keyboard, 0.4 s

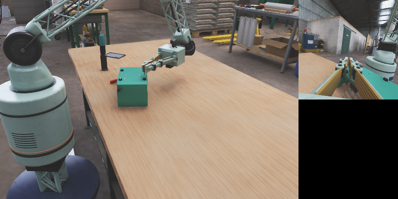R -10 364 1012, -62 5 -78, -78 0 62, 5. Base. Camera 538, 0 46 89, 100 0 0

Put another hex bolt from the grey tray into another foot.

> d1 f6 s1
